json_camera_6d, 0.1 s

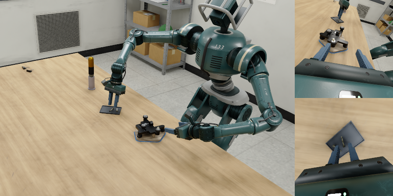R -195 34 1820, -17 94 30, -85 -30 44, 28. L 128 139 1542, -60 -5 80, 78 -26 57, 80. Base. Camera 948, 6 -88 -48
{"right": {"position": [-0.195, 0.034, 1.820], "rotation": [-0.505, 0.182, -0.844, -0.847, -0.296, 0.443], "gripper": 0.028}, "left": {"position": [0.128, 0.139, 1.542], "rotation": [-0.176, -0.965, -0.193, 0.782, -0.257, 0.568], "gripper": 0.080}, "base": [0.000, 0.000, 0.000]}

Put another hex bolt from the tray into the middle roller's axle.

{"right": {"position": [-0.195, 0.034, 1.820], "rotation": [-0.501, 0.183, -0.846, -0.849, -0.294, 0.440], "gripper": 0.028}, "left": {"position": [0.128, 0.139, 1.542], "rotation": [-0.176, -0.965, -0.193, 0.782, -0.257, 0.568], "gripper": 0.080}, "base": [0.000, 0.000, 0.000]}
